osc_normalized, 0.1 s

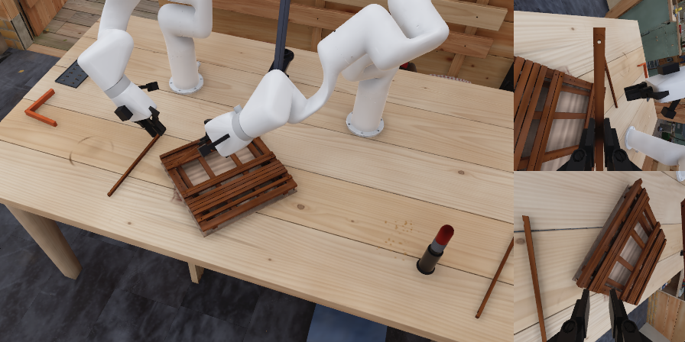R 415 -253 140, 0 54 -84, 8 84 54, 26. L 464 -57 194, -3 -72 -69, -35 -64 68, 11. Camera 1209 348 1122, -59 -21 -78, -32 95 -1

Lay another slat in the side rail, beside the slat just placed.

[-0.006, -0.091, -0.101, -0.195, 0.003, -0.015, 0.42, -0.016, -0.010, -0.090, 0.176, -0.044, -0.065, 1.00]
